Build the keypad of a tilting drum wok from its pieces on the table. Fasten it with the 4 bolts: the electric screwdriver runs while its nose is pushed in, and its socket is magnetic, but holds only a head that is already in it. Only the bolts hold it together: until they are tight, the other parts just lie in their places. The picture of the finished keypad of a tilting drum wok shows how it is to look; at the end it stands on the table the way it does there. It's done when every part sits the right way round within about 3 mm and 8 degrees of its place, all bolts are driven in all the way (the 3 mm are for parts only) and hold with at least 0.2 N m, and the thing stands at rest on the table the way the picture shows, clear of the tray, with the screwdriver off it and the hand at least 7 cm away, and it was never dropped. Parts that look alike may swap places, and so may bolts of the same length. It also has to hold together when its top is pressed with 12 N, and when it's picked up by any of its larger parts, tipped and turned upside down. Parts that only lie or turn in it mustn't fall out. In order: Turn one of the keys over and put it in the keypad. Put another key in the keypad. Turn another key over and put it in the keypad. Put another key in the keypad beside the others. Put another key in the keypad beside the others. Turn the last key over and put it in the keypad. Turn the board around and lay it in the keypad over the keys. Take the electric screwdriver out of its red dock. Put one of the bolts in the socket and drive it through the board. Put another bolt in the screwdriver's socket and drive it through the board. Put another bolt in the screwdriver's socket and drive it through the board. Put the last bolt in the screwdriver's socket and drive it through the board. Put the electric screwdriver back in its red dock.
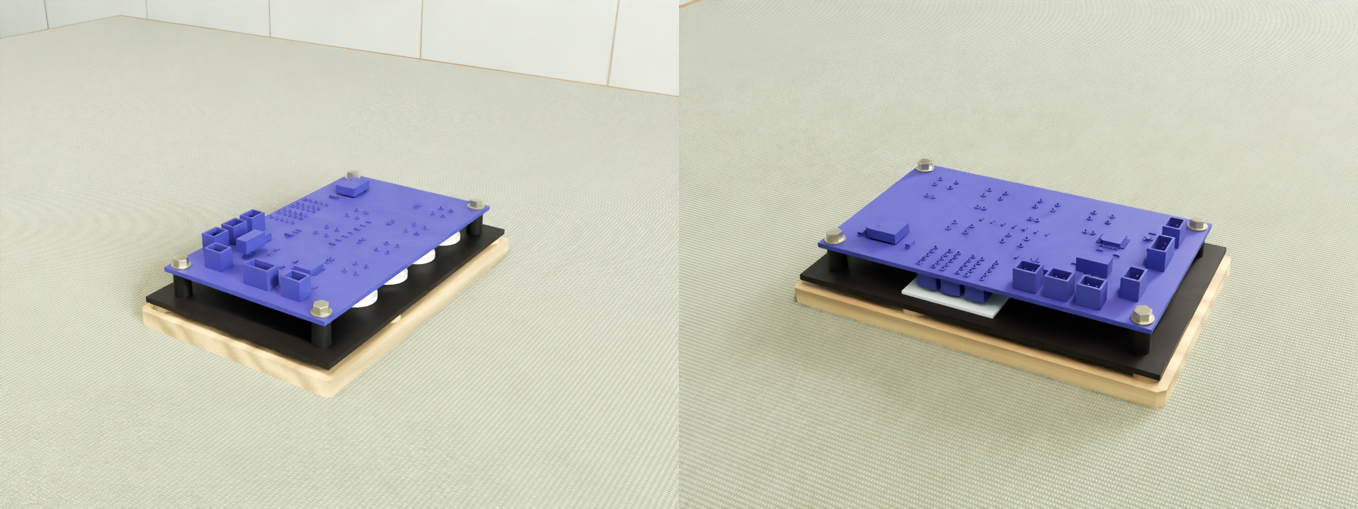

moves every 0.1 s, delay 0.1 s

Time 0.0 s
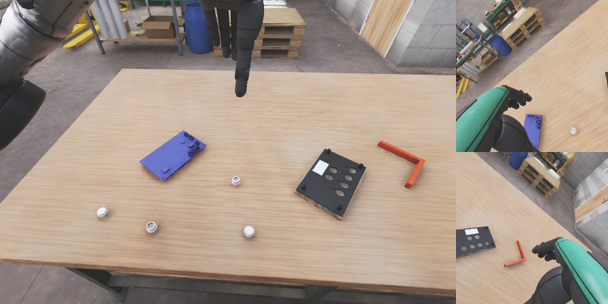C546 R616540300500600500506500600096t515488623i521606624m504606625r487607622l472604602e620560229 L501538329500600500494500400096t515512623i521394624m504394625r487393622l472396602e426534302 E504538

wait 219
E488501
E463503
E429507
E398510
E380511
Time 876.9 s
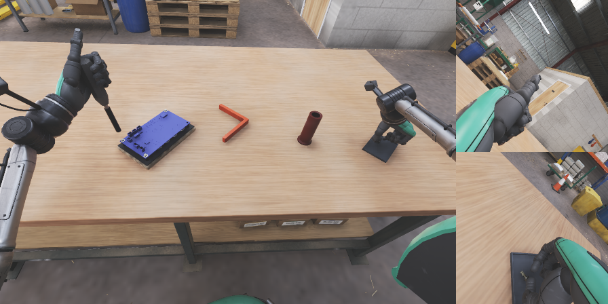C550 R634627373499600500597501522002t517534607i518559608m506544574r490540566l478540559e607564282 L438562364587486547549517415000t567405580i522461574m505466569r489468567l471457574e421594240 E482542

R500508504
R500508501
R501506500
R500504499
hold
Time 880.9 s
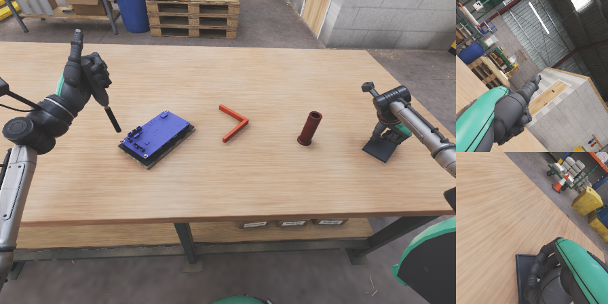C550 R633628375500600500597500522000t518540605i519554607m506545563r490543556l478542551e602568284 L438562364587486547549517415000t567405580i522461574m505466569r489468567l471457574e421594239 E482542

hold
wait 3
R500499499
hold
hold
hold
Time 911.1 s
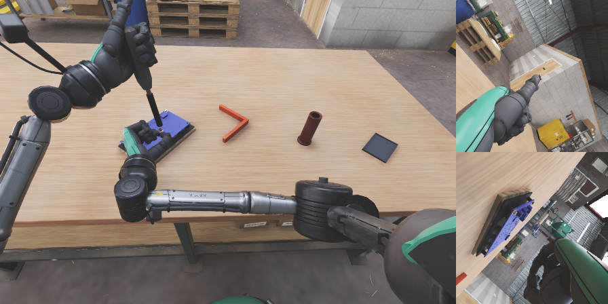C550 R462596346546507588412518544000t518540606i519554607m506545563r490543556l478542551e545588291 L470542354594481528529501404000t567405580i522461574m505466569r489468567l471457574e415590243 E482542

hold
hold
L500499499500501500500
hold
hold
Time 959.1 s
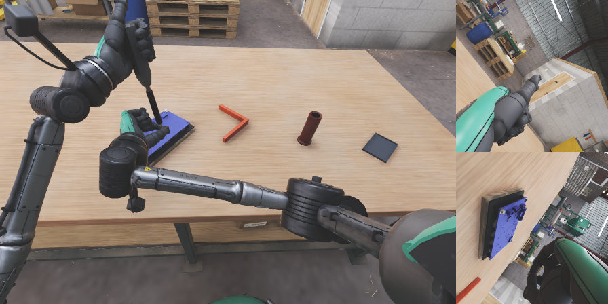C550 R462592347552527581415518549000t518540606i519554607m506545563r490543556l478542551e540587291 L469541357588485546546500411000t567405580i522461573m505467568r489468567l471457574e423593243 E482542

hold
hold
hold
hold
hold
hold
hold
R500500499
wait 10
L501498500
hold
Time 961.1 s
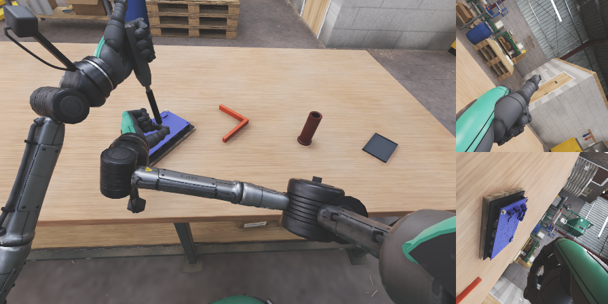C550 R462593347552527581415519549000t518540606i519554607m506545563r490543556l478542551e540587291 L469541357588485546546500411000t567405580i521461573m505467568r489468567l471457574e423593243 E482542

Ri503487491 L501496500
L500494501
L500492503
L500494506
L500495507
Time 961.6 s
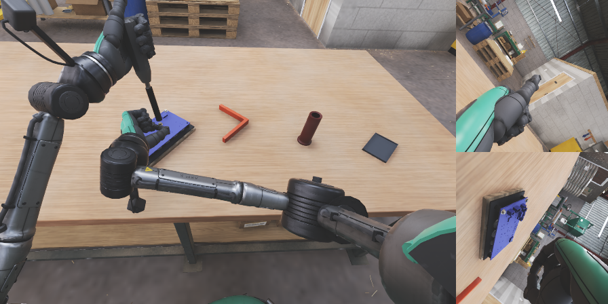C550 R462593347552527581415519549000t518540606i519554607m506545563r490543556l478542551e540587291 L470539358588485546546500411000t567405580i521461573m505467568r489468567l471457574e423593245 E482542

R500500500 L499497506
L499498504
L500499501
hold
hold
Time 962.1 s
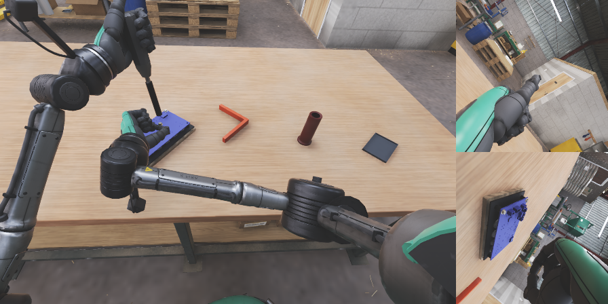C550 R462593347552527581415519549000t518540606i519554607m506545563r490543556l478542551e540587291 L469538361588485546546500411000t567405580i521461573m505467568r489468567l471457574e423591247 E482542

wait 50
R500500499501500500500 L500499499
L500499498500502500500
R500500500502499499500 L501501495500505500500
R500500500504499498500 L501502493501508500500e476490497
R500500500506499497500 L501502491501510499500m500498495
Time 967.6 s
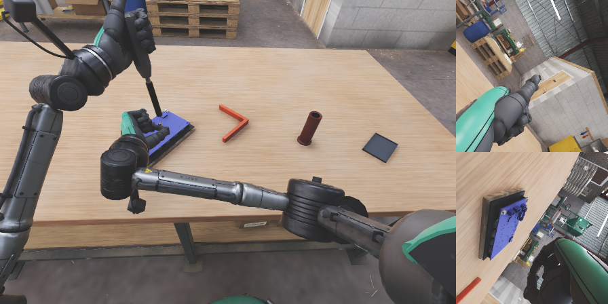C550 R462593347552526582414518548000t518540606i519554607m506545563r490543556l478542551e540587291 L470538360589484543543500410000t567405580i521461573m505467568r489468567l471457574e421590246 E482542

R500500500506499497500 L501502491501511499500
R500500500507499497500 L501502492501509499500
R500500500507499497500 L501501495501507500500e489493499
R501500500507498497500 L501501497
R501500500507498497500
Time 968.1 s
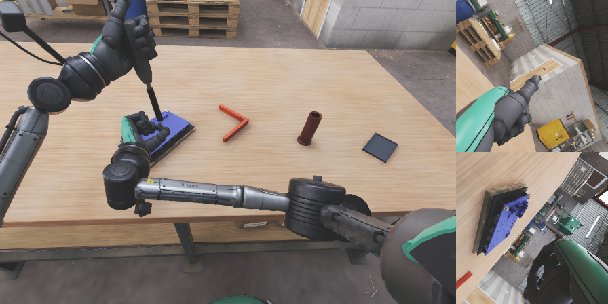C550 R462593347551514585415517549000t518540606i519554607m506545563r490543556l478542551e541587292 L471539356594481528528501404000t567405580i521461573m505467568r489468567l471457574e411586245 E482542

R501500500506499497500 L501499499
R501500500506499497500
R501500500505499498500
R500500500504499498500
hold
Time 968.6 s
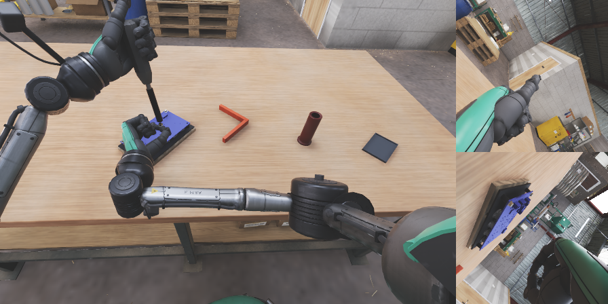C550 R463593348549502587414516549000t518540606i519554607m506545563r490543556l478542551e543587292 L470540355595481527527501404000t567405580i521461573m505467568r489468567l471457574e411585245 E482542

R500499500
hold
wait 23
Rt500512492
hold
hold
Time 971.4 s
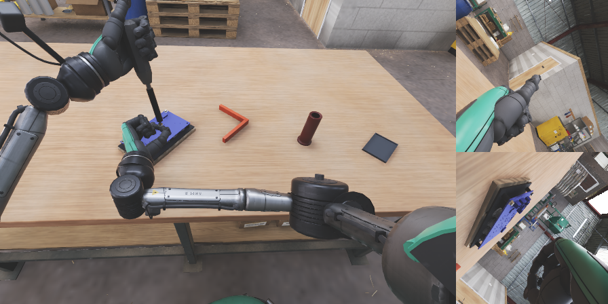C550 R462593348549500587414516548000t518540606i519554607m506545563r490543556l478542551e543587292 L471540355595481527527501404000t567405580i521461573m505467568r489468567l471457574e411585245 E482542

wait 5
R500499500
R500497501501500501500
R500495502502500501500
R501496501
R501497500
hold
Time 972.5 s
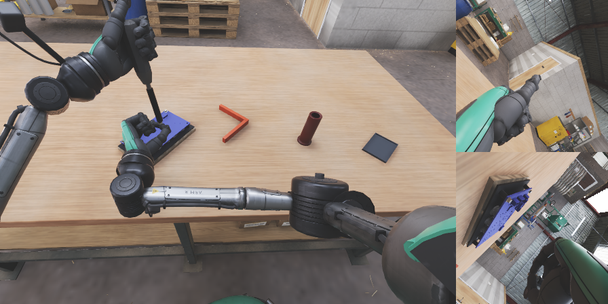C550 R462591348549499587414515549000t518540606i519554607m506545563r490543556l478542551e543587293 L471540355595481527527501404000t567405580i521461573m505467568r489468567l471457574e411585245 E482542

R500498500
R500499501
R500499501
R501499501499500501500
R501499501496500502500
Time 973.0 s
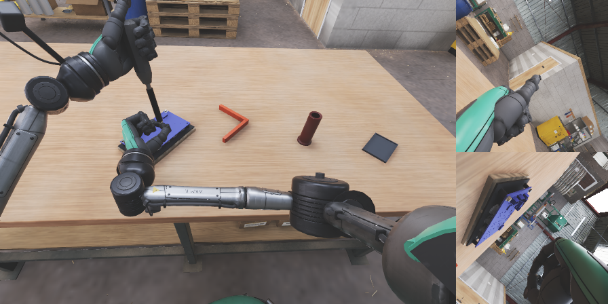C550 R463591349549499587414515549000t518540606i519554607m506545563r490543556l478542551e543587293 L471540355595482527527501404000t567405580i521461573m505467568r489468567l471457574e411585245 E482542

R500499500492501504500
R500499499490502506500
R500498499490502506500e496499501
R499498499491502505500 L500499499499500500500
R499497499492502504500
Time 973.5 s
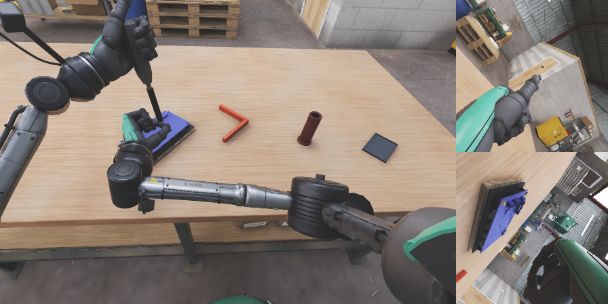C550 R463591349550514585414515549000t518540606i519554607m506545563r490543556l478542551e542587293 L471540355595481527527501404000t567405580i521461573m505467568r489468567l471457574e411586245 E482542

R500498499495501503500
R500498498499500501500 Li500500497
R500499499502500500500 L500499500
R500499499502500499500
R500499499502499499500
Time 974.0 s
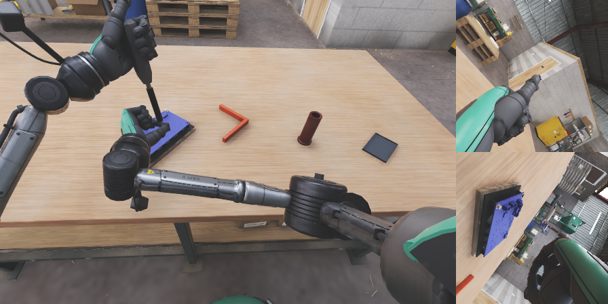C550 R462591348551521583414514549000t517540606i519554607m506545563r490543556l478542551e541587292 L471539355595481527527501404000t567405580i521462573m505467568r489468567l471457574e411585245 E482542

hold
hold
hold
hold
hold
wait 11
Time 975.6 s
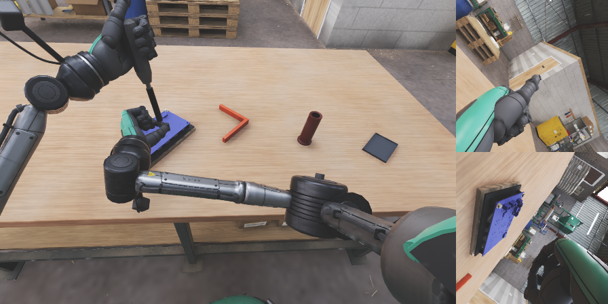C550 R462590348551519584414514549000t517540605i519554607m506545563r490543556l478542551e542587292 L470539355595481527527501404000t567405580i521462573m505467568r489468567l471457574e411585245 E482542

hold
hold
hold
Rt501512492
hold
hold
hold
hold
hold
hold
hold
hold
hold
hold
hold
hold
hold
hold
hold
hold
hold
hold
hold
hold
hold
hold
hold
hold
hold
hold
hold
Rt502512492
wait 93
Rt502512493
hold
hold
hold
hold
hold
hold
hold
hold
hold
R500500500t501509495i502491494
Rt500503499i500497499
Rt500499500i500501500
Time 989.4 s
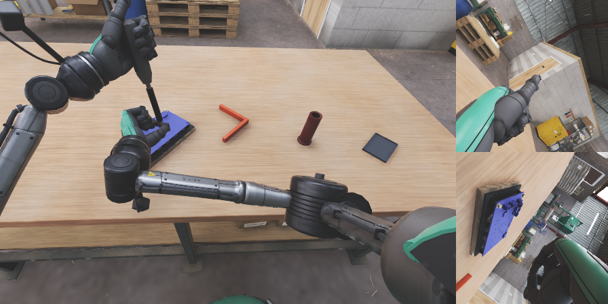C550 R462590348551519584414514549000t518540606i519554607m506545563r490543556l478542551e542587292 L470539355595481527527501404000t567405580i521462573m505467568r489468567l471457574e411585245 E482542

Rt500498500
Rt500498500i500502500
Rt500498500i500502500
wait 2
Rt500498500i499502500m500499504r500498504l501498502
Rm500499506r500499503l500499503
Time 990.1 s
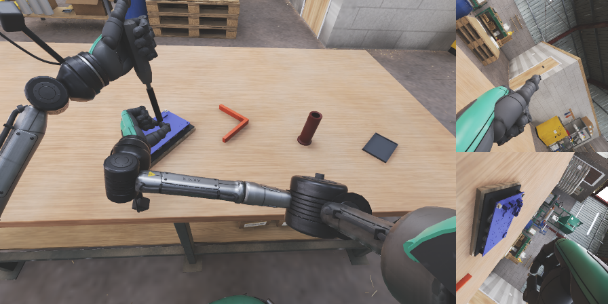C550 R462591348550519584414514549000t518537606i519557607m506545563r490543556l478542551e542587292 L470539355595481527527501404000t567405580i521462573m505467568r489468567l471457574e411585245 E482542

Rt500497501i499503501m500500506r500498507l501498505 Lm500498495
Rm500498505r500500504l500499503 L499497500
Rm500498504r500500504l500500502 L499493500
R499499498t500499500m500499504r500500502l500500502 L498488501
R498500495r500500502 L498485502
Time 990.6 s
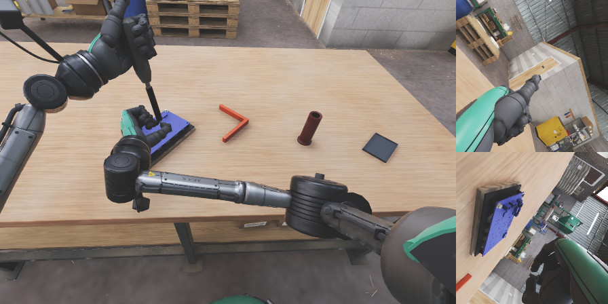C550 R462591348551519584414514549002t517534607i518560608m506542571r490541562l478540556e542587292 L470538355595481527527501404000t567405580i521462573m505467568r489468567l471457574e411585245 E482542

R495501490r500500502 L497486502500500501500
R493501485m500501501r500500502l500500501 L497489500
R495499484498500502500m500501501r500499501l500500501 L495497496501499501500
R499497486497500505500m500501501r500499501 L490505491502498502500
R507494492495500510500 L482514486503496504500
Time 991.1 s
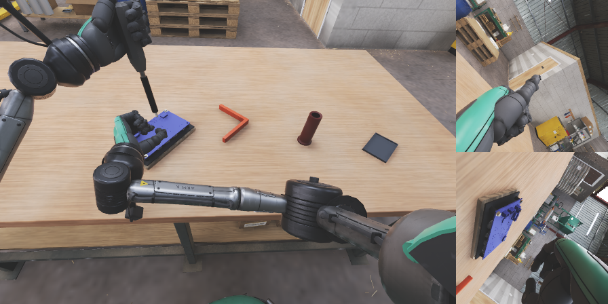C550 R460591343550521584414514548003t517534606i518560608m506543573r490541565l478540558e539588291 L469533356595481527528501404000t567405580i521462573m505467568r489468567l471457574e409583247 E482542

R516490499493500513500l501499501 L475521481504494505500
R522487504491500515500 L469527478505493506500
R525486507491500517500 L467529477506493506500
R528485508491500517500 L471526480506494505500
R530484509491501517500e530500499 L478520485504496504500
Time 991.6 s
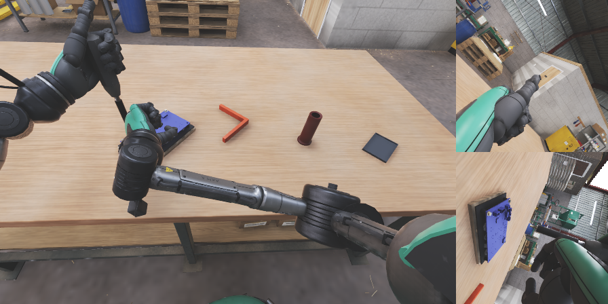C550 R468587342542543580412499547003t517534606i518560608m506543574r490540566l479539559e549590289 L455545346592487536537511408000t567405580i521462573m505467568r489468567l471457574e404588231 E482542

R532483510491502517500 L488511492502498503500
R533483511491503517500 L495504496
R536483512491503517500 L498501499501500500500
R538482513492504517500
R539481512492504517500
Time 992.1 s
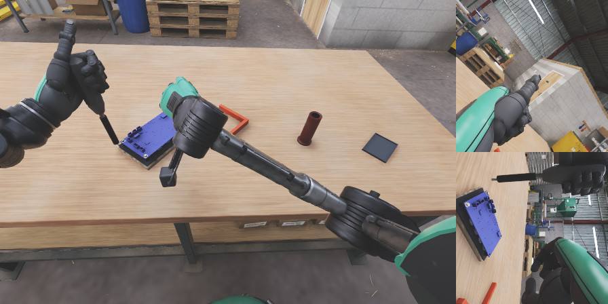C550 R484579348527567570416480551003t517534606i518560608m506543574r490540566l479539560e564591288 L448551342591488539541516410000t567405580i521462573m505467568r489468567l471457574e406592223 E482542

R540480511492504517500
R541481511491505516500
R542481512491506516500
R543481512491506516500
R544481513491507516500
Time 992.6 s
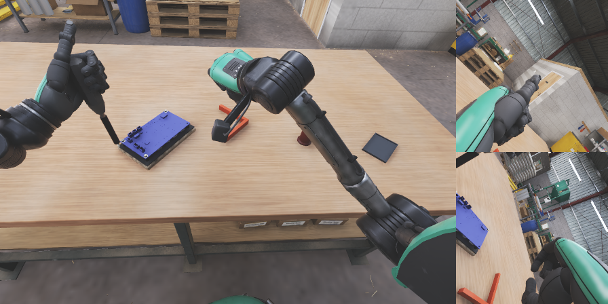C550 R505570354509582556430465562003t517534606i518560608m506543574r490540566l479539560e578590283 L448551342591488539541516410000t567405580i521462573m505467568r489468567l471457574e406592223 E482542

R544481513491507515500
R545481513491508514500
R546480512492509512500
R545479512494509511500
R542480513496509508500
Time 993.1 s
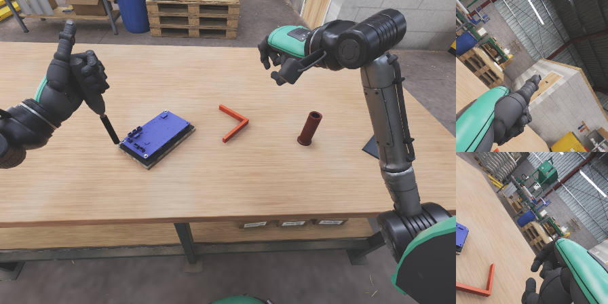C550 R527561360492590542449460576003t517534606i518560608m506543574r490540566l479539560e584588281 L448551342591488539541516410000t567405580i521462573m505467568r489468567l471457574e406592223 E482542

R537483513497508506500
R526488510498506504500
R515493506
R506497502
R502499500500501500500 L500499499
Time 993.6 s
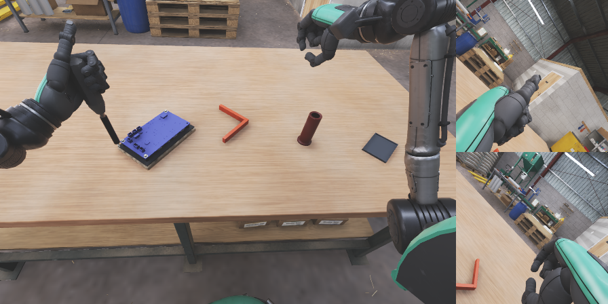C550 R543553365487591539462459583003t517534606i518560608m506543574r490540566l479539560e586585283 L448551342591488539541516410000t567405580i521462573m505467568r489468567l471457574e406592223 E482542

hold
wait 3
Li500500497
hold
B503504496
B509513485
